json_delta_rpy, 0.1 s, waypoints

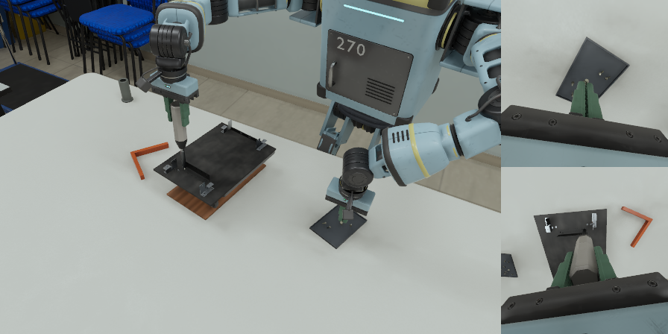R 601 -268 275, 1 0 -100, 18 -98 0, 34. L 426 172 60, -13 -2 -99, 16 -99 0, 2. Base. Camera 1107 371 826, -59 -46 -67, -63 77 3

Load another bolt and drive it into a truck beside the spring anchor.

{"right": {"position": {"x": -1.8, "y": -1.2, "z": -1.0}, "rotation": {"roll": -0.1, "pitch": 0.7, "yaw": 0.5}, "grip": 0.01}, "left": {"position": {"x": -0.2, "y": 0.1, "z": -0.3}, "rotation": {"roll": 0.0, "pitch": -0.2, "yaw": -0.1}, "grip": 0.00}, "base": {"forward": -0.1, "left": 0.4, "turn_left": 0.0}}
